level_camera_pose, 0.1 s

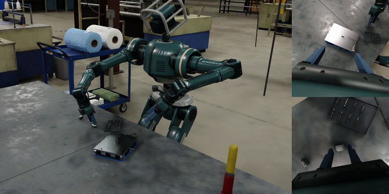R -288 778 1682, 31 93 22, 56 1 -83, 43. L 33 607 1389, -66 74 10, 15 0 99, 90. Base. Camera 816, 1 34 94, 100 -3 0
R428694671531593522556501417043 L508652597434574510515500599090 B500500500

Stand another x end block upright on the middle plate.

R429697671531593521556500417043
